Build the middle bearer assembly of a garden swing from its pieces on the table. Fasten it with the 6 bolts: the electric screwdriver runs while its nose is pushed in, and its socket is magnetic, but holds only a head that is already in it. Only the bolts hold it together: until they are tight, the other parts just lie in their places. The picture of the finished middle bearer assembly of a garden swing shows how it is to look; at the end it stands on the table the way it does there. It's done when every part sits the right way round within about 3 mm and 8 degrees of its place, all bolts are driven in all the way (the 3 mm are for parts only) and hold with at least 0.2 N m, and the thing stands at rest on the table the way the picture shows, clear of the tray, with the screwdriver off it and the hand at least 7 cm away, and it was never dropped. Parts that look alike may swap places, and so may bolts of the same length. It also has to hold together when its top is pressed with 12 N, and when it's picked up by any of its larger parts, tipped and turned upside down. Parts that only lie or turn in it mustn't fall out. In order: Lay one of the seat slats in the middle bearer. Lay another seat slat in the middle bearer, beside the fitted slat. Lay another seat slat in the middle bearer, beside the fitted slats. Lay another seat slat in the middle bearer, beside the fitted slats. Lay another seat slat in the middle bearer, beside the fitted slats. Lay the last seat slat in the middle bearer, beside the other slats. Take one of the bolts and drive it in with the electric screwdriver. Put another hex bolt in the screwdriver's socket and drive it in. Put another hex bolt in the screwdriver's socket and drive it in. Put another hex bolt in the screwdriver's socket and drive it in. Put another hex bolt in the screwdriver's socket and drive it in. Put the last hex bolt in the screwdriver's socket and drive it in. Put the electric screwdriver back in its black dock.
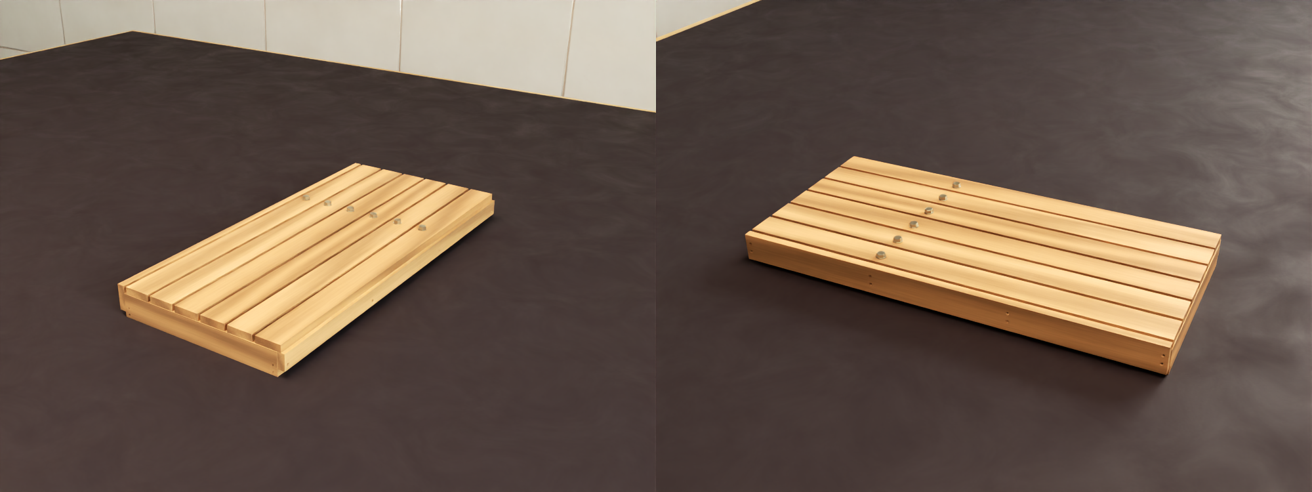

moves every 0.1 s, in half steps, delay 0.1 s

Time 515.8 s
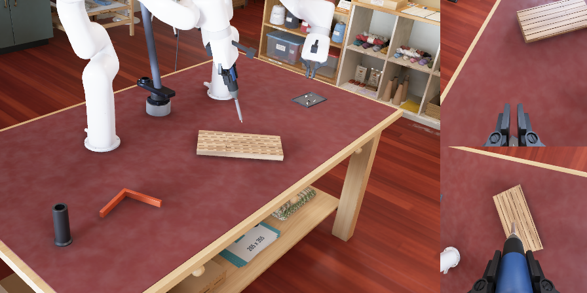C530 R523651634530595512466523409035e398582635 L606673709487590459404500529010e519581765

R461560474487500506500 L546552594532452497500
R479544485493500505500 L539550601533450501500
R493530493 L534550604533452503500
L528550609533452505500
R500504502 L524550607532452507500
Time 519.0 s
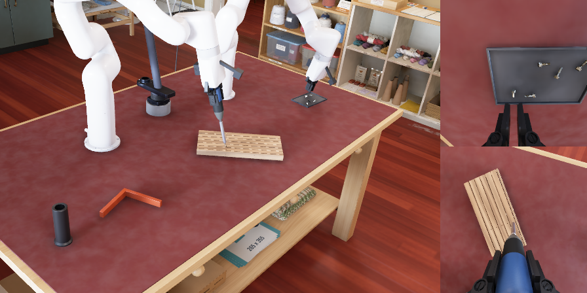C530 R512667627523597500463509407035e396583636 L623713774484597516427499431010e551587754

hold
hold
hold
hold
hold
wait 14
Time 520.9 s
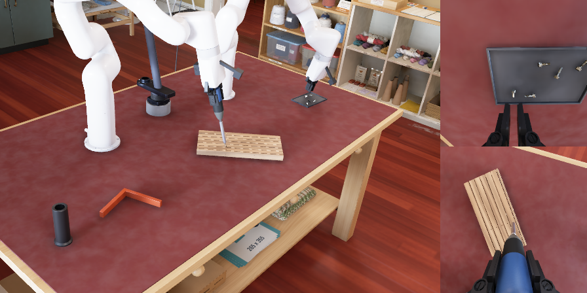C530 R512667627523597500463509407035e396583636 L623713774484597516427499431010e551587754

hold
hold
hold
hold
hold
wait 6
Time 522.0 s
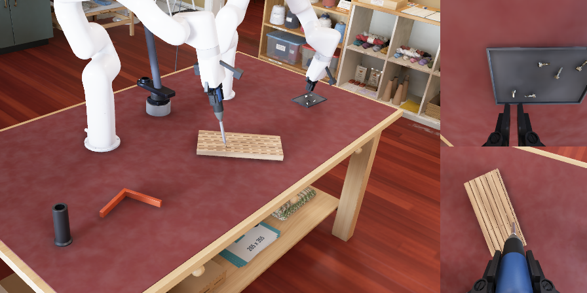C530 R512667627523597500463509407035e396583636 L623713774484597516427499431010e551587754

hold
hold
hold
hold
hold
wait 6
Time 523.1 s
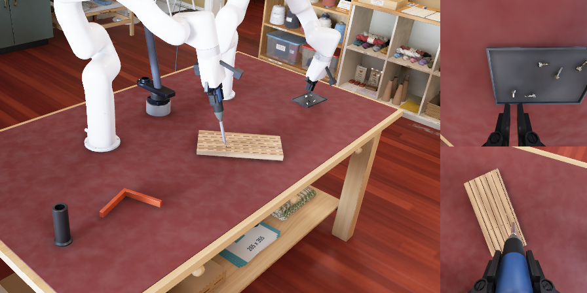C530 R512667627523597500463509407035e396583636 L623713774484597516427499431010e551587754

hold
hold
hold
hold
hold
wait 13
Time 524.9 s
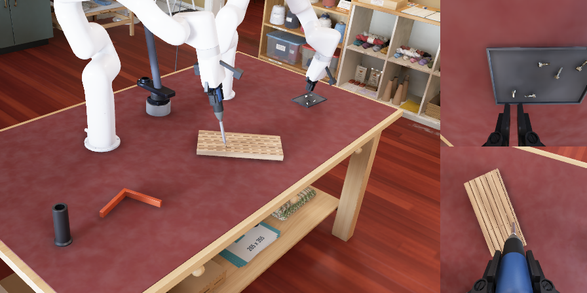C530 R512667627523597500463509407035e396583636 L623713774484597516427499431010e551587754

hold
hold
hold
hold
hold
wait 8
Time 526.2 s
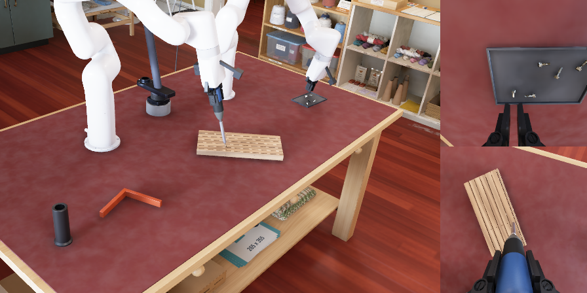C530 R512667627523597500463509407035e396583636 L623713774484597516427499431010e551587754

hold
hold
hold
hold
hold
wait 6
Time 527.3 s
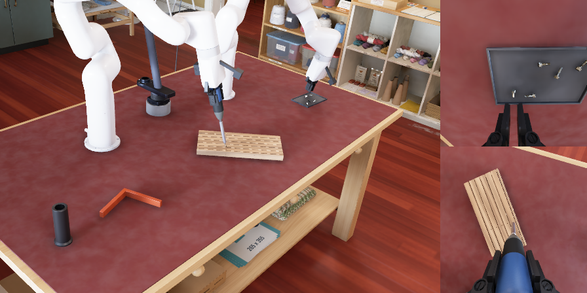C530 R512667627523597500463509407035e396583636 L623713774484597516427499431010e551587754

hold
hold
hold
hold
hold
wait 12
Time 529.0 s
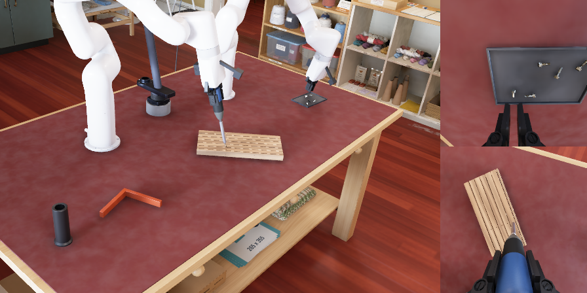C530 R512667627523597500463509407035e396583636 L623713774484597516427499431010e551587754

hold
hold
R500500500 L502502500500500500497
R504508499 L502512498
R506514499 L501520496500500498500
R504514499 L502524498
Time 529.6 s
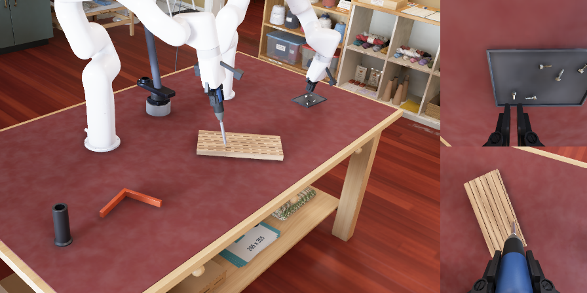C530 R513668627523597500463509407035e396583636 L623714774484597516427500431009e551588754

R502508500 L504516497
R500506500 L507508493
R500506500 L512500486
R500502500 L514500486
R496502501 L512500488
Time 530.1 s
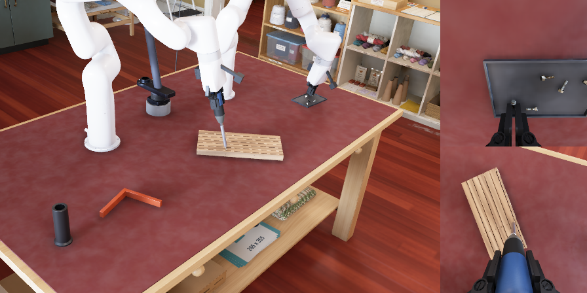C530 R513671626523597500463509407035e398582636 L625717772485598516427500431004e554589753

R494500501
R500498500500500502500 L502498498500500500506
R516496501500500512500 L500498500497500496500
R531494501499500520500 L500496500492500491500
R537494502498500525500 L496492503486500488500
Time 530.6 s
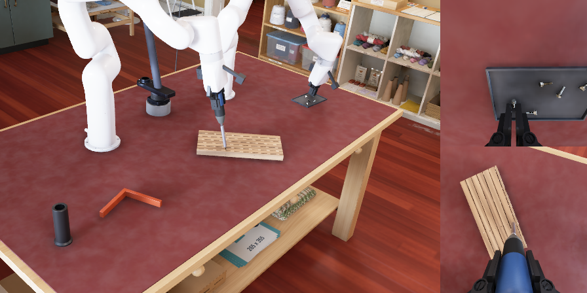C530 R515671627519598500463507407035e400582636 L626717771486598515427500431009e555589753

R538496500500500522500 L496488503484500487500
R538498500500500522500 L499490504486500486500
R536500500499500520500 L498494502490500489500
R522498500
hold
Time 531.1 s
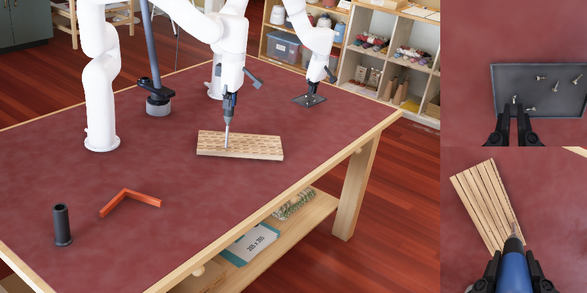C530 R524671627501600499462500407035e420581634 L626715771496600505427500431010e549587756

R502496500
L500500500
hold
hold
L500500500
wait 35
R502500500 L500502500
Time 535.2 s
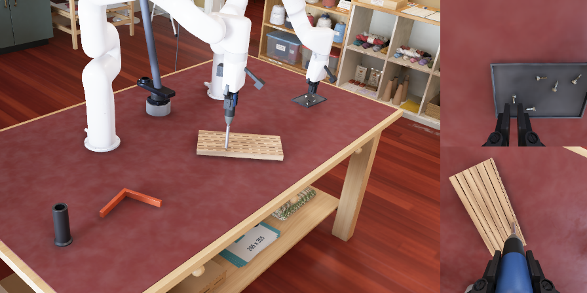C530 R525671627499600499462499407035e422582634 L626715771497600504427500431010e549586756

R502502500 L498508500
R502506500 L496514499
R502510500 L496516499
R502510498 L500512498
R500512498 L502508500
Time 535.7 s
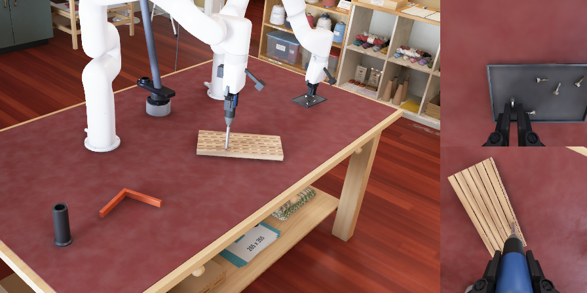C530 R525672627499600499462499407035e423582633 L625717771497600504427500431010e550587756

R500514498 L502504500
R500512500 L500502502
hold
R498510500 L498502500
L500502500500500500490
